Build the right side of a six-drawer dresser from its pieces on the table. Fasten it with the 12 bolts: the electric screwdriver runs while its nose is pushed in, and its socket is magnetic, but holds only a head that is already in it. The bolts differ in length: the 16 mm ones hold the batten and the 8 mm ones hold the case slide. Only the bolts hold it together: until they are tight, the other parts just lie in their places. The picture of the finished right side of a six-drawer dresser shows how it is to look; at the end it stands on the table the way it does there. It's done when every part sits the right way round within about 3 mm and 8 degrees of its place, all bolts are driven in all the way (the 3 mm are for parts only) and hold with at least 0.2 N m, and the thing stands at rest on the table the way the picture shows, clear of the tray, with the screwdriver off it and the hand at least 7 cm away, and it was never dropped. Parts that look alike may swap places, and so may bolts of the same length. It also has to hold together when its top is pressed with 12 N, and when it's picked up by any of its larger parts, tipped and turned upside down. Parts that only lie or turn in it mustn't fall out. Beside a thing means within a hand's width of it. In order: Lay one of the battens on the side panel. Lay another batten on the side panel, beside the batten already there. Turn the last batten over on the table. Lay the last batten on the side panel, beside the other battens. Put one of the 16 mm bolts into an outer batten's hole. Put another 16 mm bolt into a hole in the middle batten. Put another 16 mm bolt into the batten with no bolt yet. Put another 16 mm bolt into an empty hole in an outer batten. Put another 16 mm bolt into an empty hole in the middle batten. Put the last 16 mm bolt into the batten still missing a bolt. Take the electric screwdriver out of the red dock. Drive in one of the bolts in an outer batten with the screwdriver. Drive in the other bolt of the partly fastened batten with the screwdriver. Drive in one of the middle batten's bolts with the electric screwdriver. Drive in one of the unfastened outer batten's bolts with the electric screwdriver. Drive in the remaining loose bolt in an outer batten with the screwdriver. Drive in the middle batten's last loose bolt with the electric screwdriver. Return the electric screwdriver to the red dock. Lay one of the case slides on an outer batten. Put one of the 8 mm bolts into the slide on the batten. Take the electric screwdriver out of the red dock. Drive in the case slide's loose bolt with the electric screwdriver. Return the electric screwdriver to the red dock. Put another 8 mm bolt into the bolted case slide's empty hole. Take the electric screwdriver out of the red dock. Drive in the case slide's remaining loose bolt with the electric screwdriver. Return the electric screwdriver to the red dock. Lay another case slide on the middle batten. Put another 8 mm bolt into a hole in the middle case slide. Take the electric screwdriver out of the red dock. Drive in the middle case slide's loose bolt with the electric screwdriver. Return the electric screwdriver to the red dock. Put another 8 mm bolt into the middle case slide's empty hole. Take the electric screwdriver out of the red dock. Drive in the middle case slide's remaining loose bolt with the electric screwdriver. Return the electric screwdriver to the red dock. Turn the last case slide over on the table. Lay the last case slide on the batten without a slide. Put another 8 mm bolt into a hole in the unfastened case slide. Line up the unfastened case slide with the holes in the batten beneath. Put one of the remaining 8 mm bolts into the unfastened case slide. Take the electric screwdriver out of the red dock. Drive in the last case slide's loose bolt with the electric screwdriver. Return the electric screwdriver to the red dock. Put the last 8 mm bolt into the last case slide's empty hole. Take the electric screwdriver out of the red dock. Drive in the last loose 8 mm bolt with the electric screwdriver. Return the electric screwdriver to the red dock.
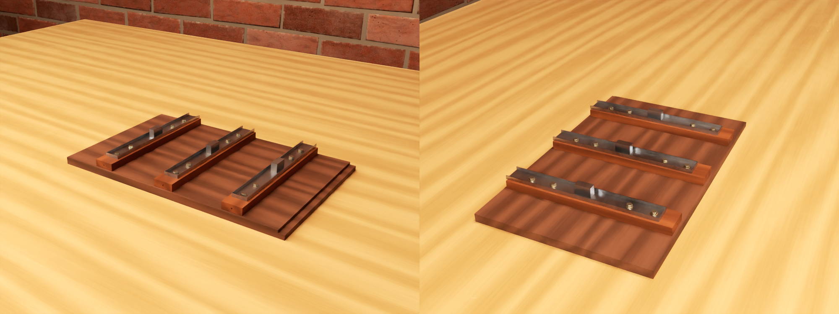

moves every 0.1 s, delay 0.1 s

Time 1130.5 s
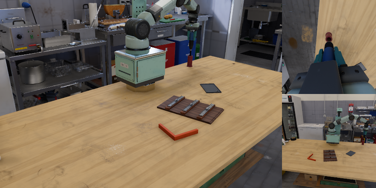C523 R604612769500600501589500455036e562528703

R501523499
R500520498
R500515498
R500511499
